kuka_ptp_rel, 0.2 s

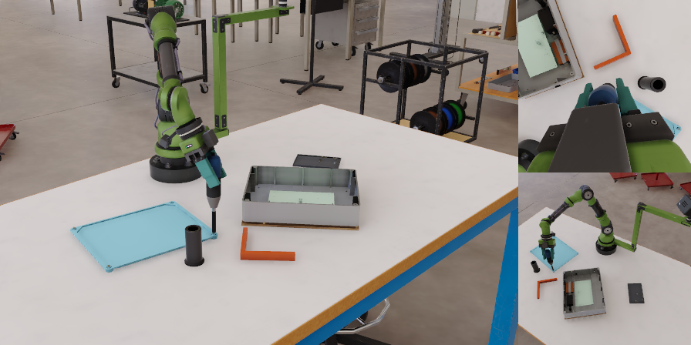R joints 49 19 15 103 12 58 -97, 410 -192 168, 40 23 -89, 50 -87 1, 42. Camera 1523 -1155 803, -65 65 -39, 71 71 0

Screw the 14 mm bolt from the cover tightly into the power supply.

PTP_REL {A1 0.07, A2 -0.11, A3 0.07, A4 0.64, A5 0.38, A6 -0.56, A7 -0.14}
GRIP(31.8)
